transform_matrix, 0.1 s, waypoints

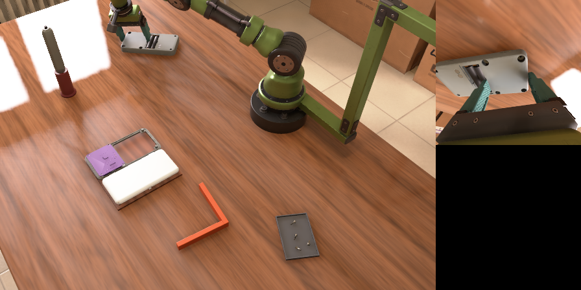R 169 -552 27, -24 -9 -97, 71 -69 -11, 82. Camera 687 625 912, -39 -52 -76, -80 59 0
matrix: 0.660 0.712 -0.239 0.169 0.716 -0.692 -0.087 -0.552 -0.227 -0.113 -0.967 0.027; gripper: 0.082

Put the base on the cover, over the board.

matrix: 0.659 0.717 -0.229 0.175 0.719 -0.689 -0.089 -0.544 -0.221 -0.106 -0.969 0.047; gripper: 0.070
